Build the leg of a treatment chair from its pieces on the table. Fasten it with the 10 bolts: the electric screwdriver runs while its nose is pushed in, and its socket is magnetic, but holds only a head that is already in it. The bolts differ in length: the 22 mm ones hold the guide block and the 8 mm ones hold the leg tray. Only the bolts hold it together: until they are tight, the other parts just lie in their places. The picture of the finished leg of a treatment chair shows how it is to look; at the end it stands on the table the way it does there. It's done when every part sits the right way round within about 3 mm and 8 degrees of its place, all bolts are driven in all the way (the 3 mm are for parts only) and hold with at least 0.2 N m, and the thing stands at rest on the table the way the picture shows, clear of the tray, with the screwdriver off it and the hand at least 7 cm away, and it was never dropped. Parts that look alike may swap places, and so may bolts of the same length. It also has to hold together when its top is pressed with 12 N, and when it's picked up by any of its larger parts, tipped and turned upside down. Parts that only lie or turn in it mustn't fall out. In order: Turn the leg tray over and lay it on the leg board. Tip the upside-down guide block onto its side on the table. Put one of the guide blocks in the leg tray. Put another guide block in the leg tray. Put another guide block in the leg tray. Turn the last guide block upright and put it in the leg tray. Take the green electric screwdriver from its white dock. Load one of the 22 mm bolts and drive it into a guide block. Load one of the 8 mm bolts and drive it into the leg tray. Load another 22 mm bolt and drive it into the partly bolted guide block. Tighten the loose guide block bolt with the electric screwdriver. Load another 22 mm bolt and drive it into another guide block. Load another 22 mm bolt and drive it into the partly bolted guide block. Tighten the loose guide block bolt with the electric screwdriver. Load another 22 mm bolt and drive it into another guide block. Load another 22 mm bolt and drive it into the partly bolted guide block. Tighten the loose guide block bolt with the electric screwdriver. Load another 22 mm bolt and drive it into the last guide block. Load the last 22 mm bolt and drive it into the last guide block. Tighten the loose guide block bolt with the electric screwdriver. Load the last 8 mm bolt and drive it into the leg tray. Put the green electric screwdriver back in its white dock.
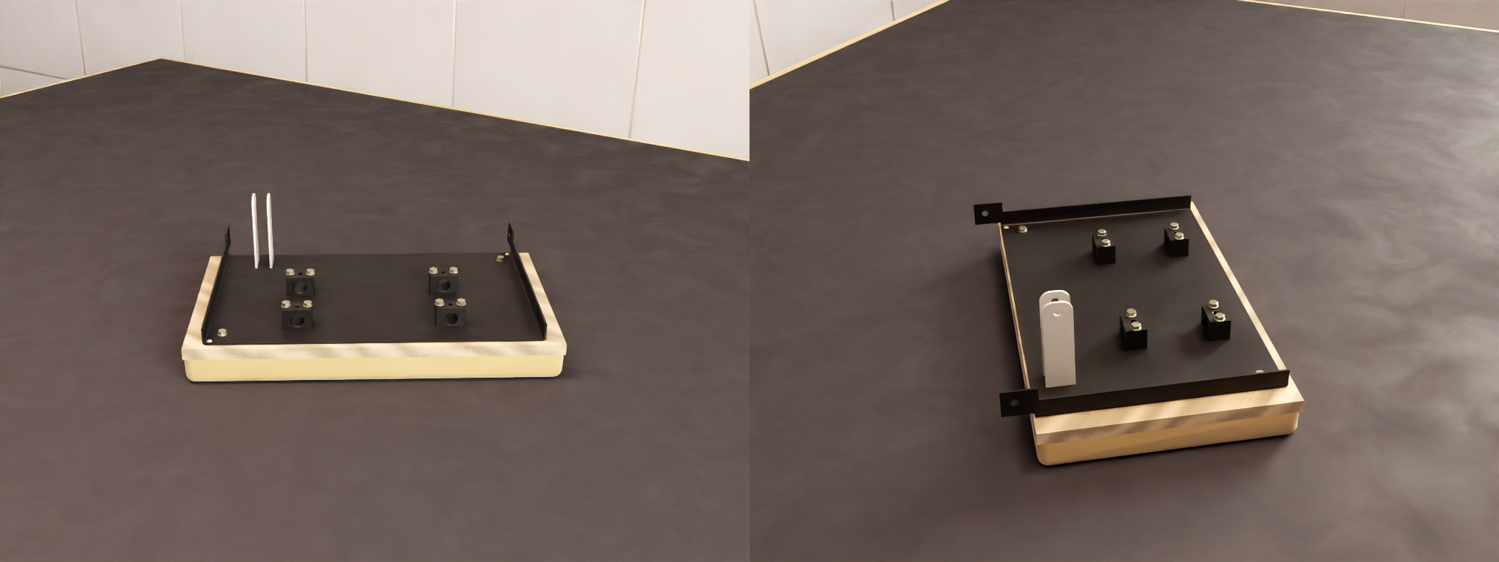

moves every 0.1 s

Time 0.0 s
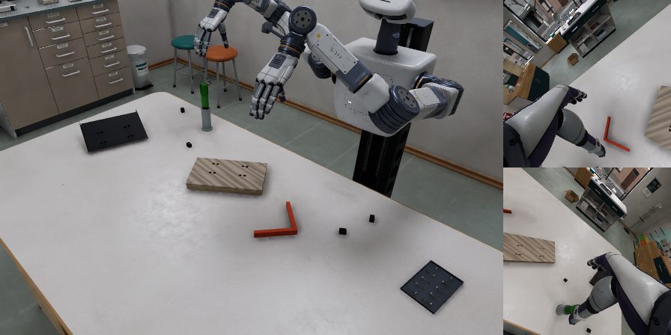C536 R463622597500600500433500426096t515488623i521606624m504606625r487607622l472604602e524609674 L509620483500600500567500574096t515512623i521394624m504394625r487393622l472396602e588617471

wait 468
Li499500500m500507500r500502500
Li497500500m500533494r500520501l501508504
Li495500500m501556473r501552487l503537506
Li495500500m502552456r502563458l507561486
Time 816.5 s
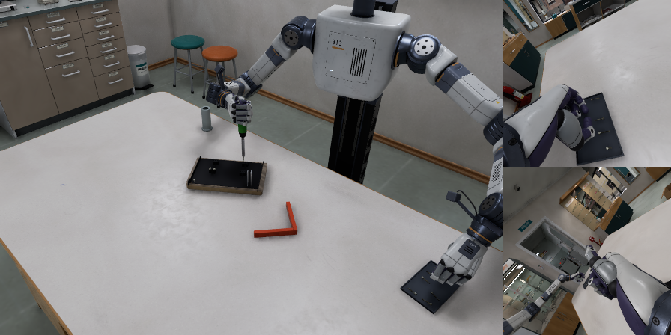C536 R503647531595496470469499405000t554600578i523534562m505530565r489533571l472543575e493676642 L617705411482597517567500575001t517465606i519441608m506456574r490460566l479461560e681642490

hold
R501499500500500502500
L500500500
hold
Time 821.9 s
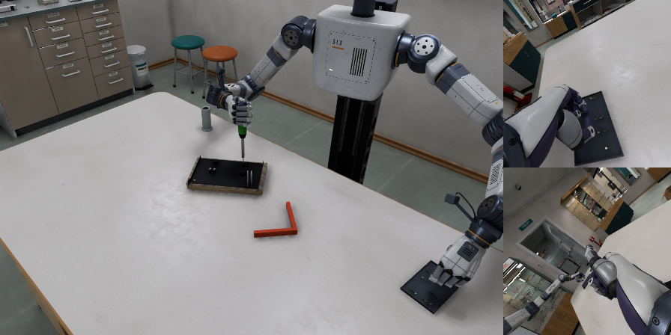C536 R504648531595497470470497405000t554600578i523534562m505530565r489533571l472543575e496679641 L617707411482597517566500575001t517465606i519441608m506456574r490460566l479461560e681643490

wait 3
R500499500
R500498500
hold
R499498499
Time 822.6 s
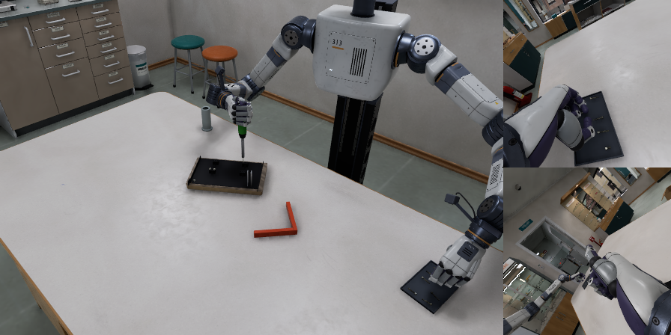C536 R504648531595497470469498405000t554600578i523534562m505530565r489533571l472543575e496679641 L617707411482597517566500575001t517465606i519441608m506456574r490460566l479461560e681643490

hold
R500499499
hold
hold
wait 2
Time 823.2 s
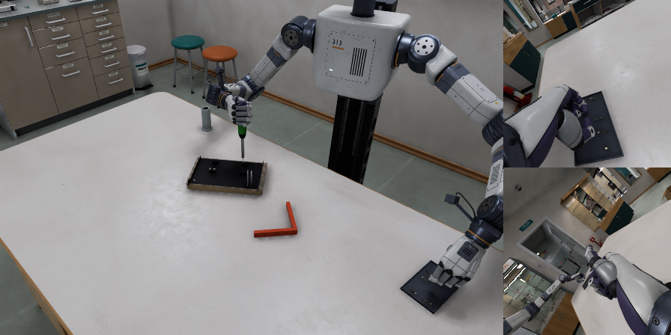C536 R503648531595496470469498405000t554600578i523534562m505530565r489533571l472543575e496679640 L617707411482597517566500575001t517465606i519441608m506456574r490460566l479461560e681643490

R501500500500500501500
R501500501500500502500
R501501501
R501501501
R501501501
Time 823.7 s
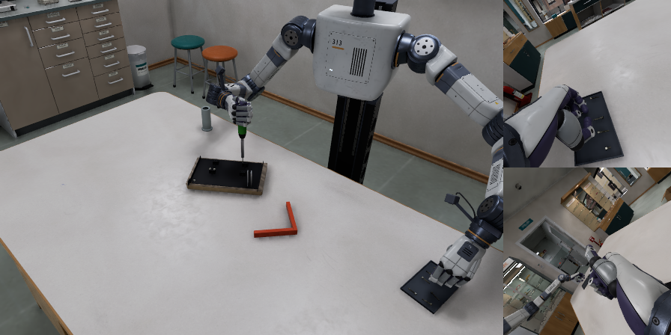C536 R504648531595498470470497405000t554600578i523534562m505530565r489533571l472543575e496679641 L617707411482597517566500575001t517465606i519441608m506456574r490460566l479461560e681643490

R500500501
hold
hold
R500500500
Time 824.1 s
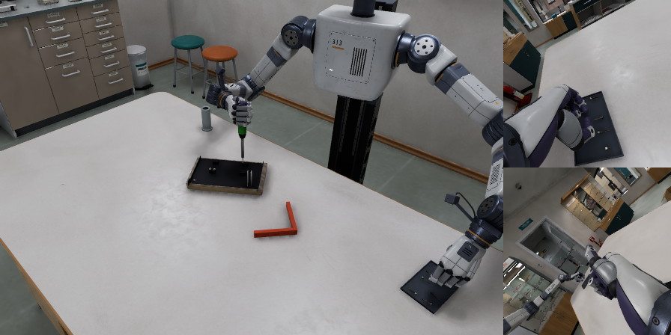C536 R504649531595498470470497405000t554600578i523534562m505530565r489533571l472543575e496678641 L617707411482597517566500575001t517465606i519441608m506456574r490460566l479461560e681643490

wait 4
Re506506495
hold
hold
hold
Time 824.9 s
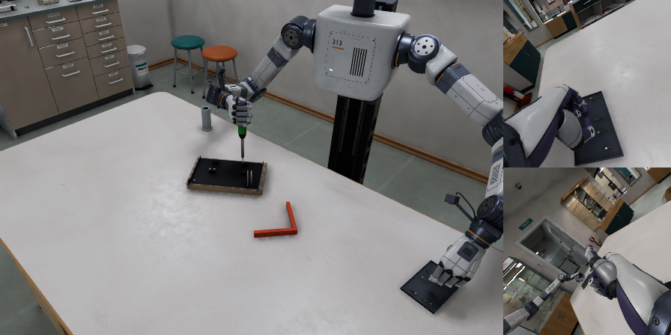C536 R504649531595498470470497405000t554600578i523534562m505530565r489533571l472543575e497680640 L617707411482597517566500575001t517465606i519441608m506456574r490460566l479461560e681643490

hold
hold
hold
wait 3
R500500499499500500500
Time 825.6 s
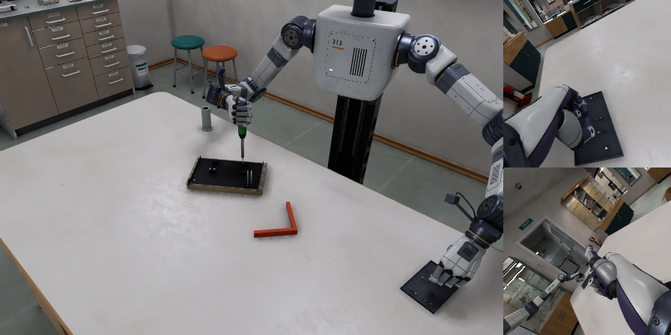C536 R504649531595498470470497405000t554600578i523534562m505530565r489533571l472543575e497680640 L617707411482597517566500575001t517465606i519441608m506456574r490460566l479461560e681643490

hold
R501500499
R502500500500500499500
R501499501
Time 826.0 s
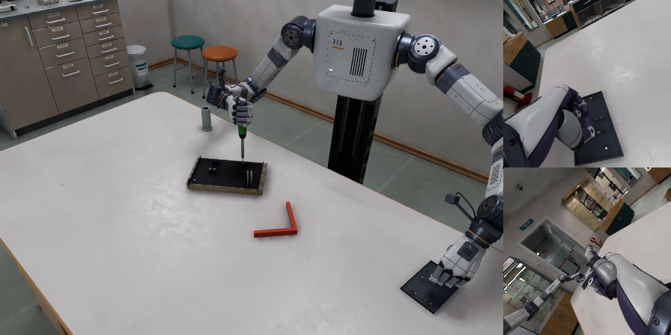C536 R504648531595497470469496405000t554600578i523534562m505530565r489533571l472542575e498680639 L617707411482597517566500575001t517465606i519441608m506456574r490460566l479461560e681643490

hold
R498500501
hold
R498499499
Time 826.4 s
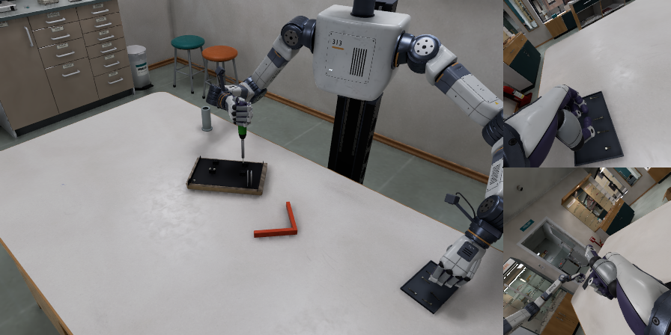C536 R504649531595496470469497405000t554600578i523534562m505530565r489533571l472542575e498681639 L617707411482597517566500575001t517465606i519441608m506456574r490460566l479461560e681643490

hold
R500499498500500501500
R502500499
R502500500
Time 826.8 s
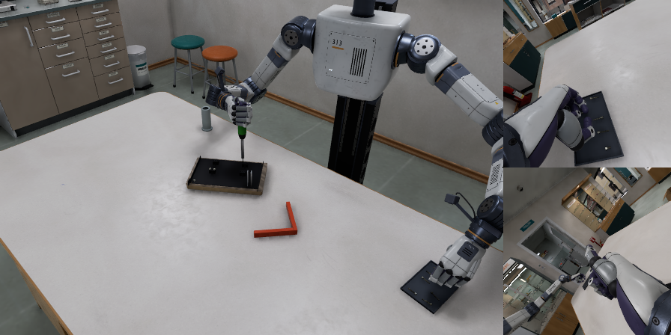C536 R503648531595496470470496405000t554600578i523534562m505530565r489533571l472542575e498681639 L617707411482597517566500575001t517465606i519441608m506456574r490460566l479461560e681643490

hold
R500500501
hold
hold
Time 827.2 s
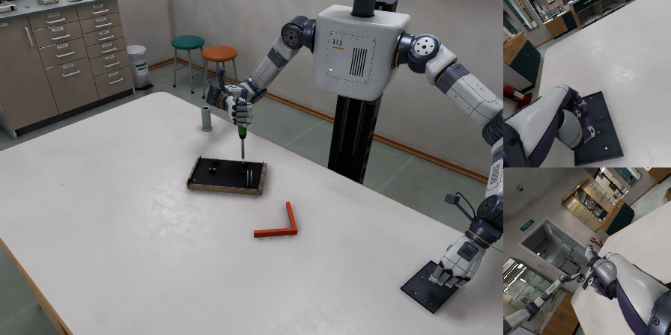C536 R504649531595497470469496405000t554600578i523534562m505530565r489533571l472542575e498681639 L617707411482597517566500575001t517465606i519441608m506456574r490460566l479461560e681643490

hold
hold
Re504504497
hold
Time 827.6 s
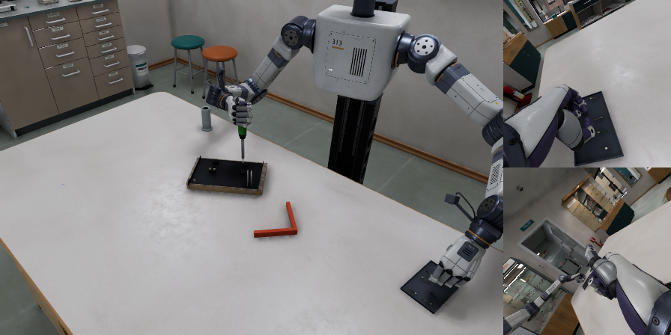C536 R504649531595496469469496405000t554600578i523534562m505530565r489533571l472542575e499681639 L617707411482597517566500575001t517465606i519441608m506456574r490460566l479461560e681643490

hold
hold
hold
hold
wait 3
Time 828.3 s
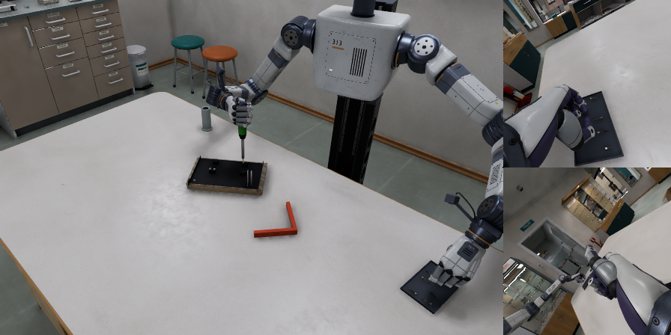C536 R504649531595496470469496405000t554600578i523534562m505530565r489533571l472542575e499682638 L617707411482597517566500575001t517465606i519441608m506456574r490460566l479461560e681643490

hold
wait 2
R500501500
R500503501
R500504501
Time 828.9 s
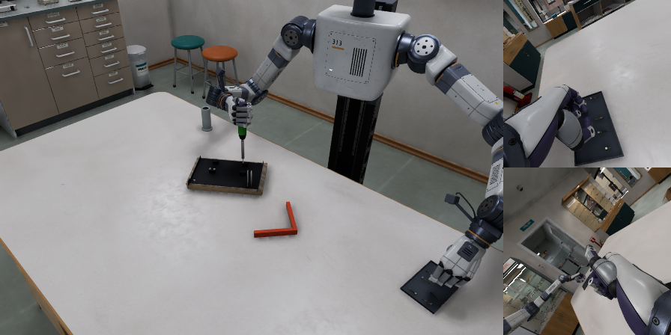C536 R504649531595497470469496405000t554600578i523534562m505530565r489533571l472542575e500682638 L617707411482597517566500575001t517465606i519441608m506456574r490460566l479461560e681643490

R500504501
R500504500
R500504500
R500503500
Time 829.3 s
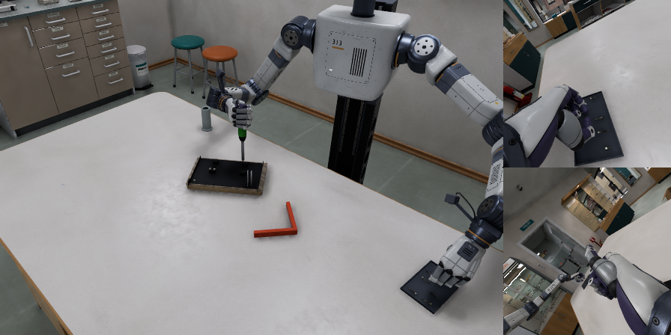C536 R504651531595496470469496405000t554600578i523534562m505530565r489533571l472542575e500682638 L617707411482597517566500575001t517465606i519441608m506456574r490460566l479461560e681643490

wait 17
R500500500
hold
R501500500
hold
R501500501
R500501502
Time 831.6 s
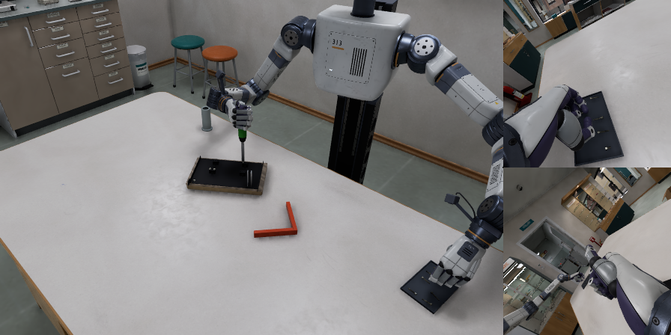C536 R504652531595497470469496405000t554600578i523534562m505530565r489533571l472542575e501682638 L617707411482597517566500575001t517465606i519441608m506456574r490460566l479461560e681643490

R499501501
R498500500
R499500499
R500500499
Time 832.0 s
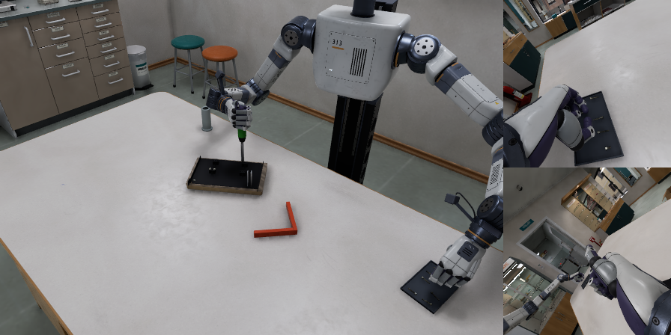C536 R503652531595497470469496405000t554600578i523534562m505530565r489533571l472542575e501682638 L617707411482597517566500575001t517465606i519441608m506456574r490460566l479461560e681643490

R501500499
R501500499
R501500500
hold
hold
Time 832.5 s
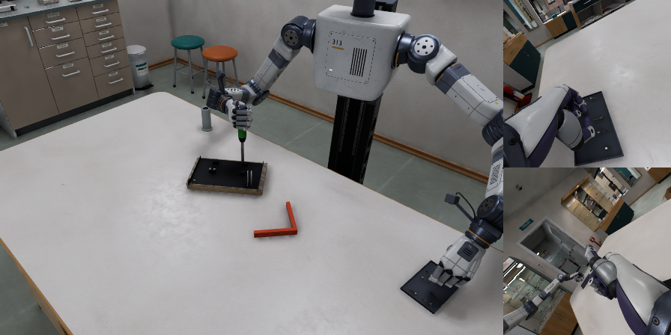C536 R504652531595497470469496405000t554600578i523534562m505530565r489533571l472542575e501682638 L617707411482597517566500575001t517465606i519441608m506456574r490460566l479461560e681643490

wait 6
Re506504496
hold
hold
hold
